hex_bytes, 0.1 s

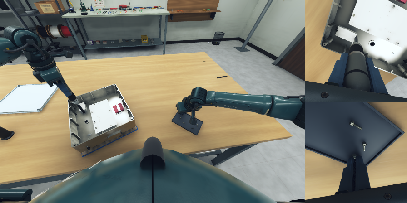R 171 513 377, -6 95 32, -98 1 -20, 2. L -375 326 354, 1 100 1, 64 0 -76, 29. Base. Head 0 48. Camera 531, 0 74 67, 100 0 0

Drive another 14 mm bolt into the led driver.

7E982C7CF7E3814865FF48007FD7CC800800800DB9800800800800800
